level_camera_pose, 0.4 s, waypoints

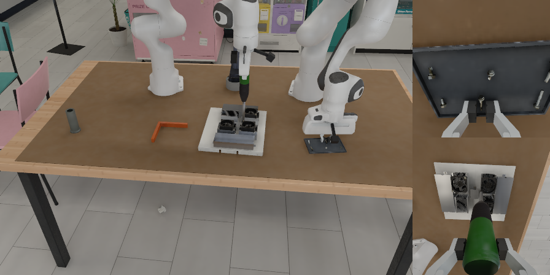R 128 644 1303, 1 100 1, -13 1 -99, 37. L 464 923 1245, 0 100 0, -100 0 3, 11. Camera 939, -2 59 81, 100 3 0
R532661576501600501487501401037 L616731561500600500400500503011

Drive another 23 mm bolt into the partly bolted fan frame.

R532661576501600501485501401000
